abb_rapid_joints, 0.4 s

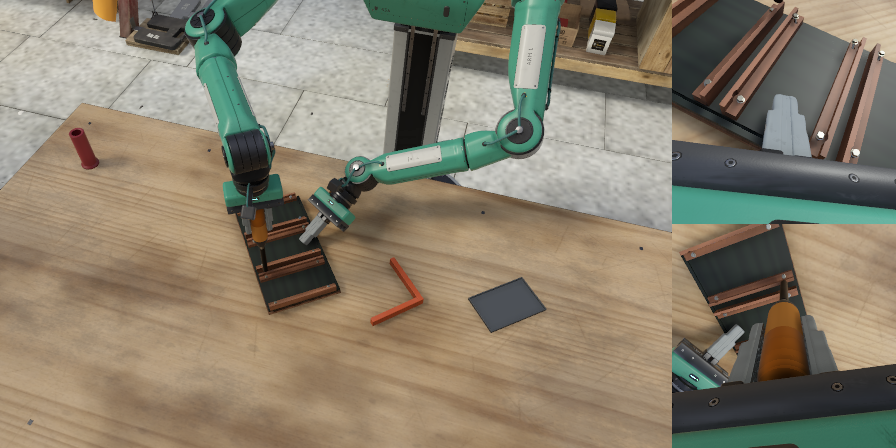R joints 71 24 -74 63 -109 89 7, 738 -184 203, 1 0 -100, 51 -86 0, 33. L joints 50 10 -98 77 -14 -41 -94, 615 -129 30, 72 -46 -51, -54 -84 0, 0. Torso joints 736. Base. Camera 1411 192 1122, -61 -19 -77, -30 95 0
T_ROB_R: MoveAbsJ [71.4,23.6,-73.8,63.0,-109.1,89.3,6.7], vmax, fine, tool0;
T_ROB_R: g_MoveTo 32.6;
T_ROB_L: MoveAbsJ [49.7,9.8,-97.7,77.4,-14.2,-41.5,-93.6], vmax, fine, tool0;
T_ROB_L: g_MoveTo 0.0;
Set_torso [736.0];
Set_base [0.0,0.0,0.0];

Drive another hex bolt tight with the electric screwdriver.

T_ROB_R: MoveAbsJ [70.5,28.5,-73.4,70.9,-108.5,90.6,9.5], vmax, fine, tool0;
T_ROB_R: g_MoveTo 23.0;
T_ROB_L: MoveAbsJ [49.7,9.4,-98.3,76.2,-12.8,-41.0,-94.1], vmax, fine, tool0;
T_ROB_L: g_MoveTo 3.1;
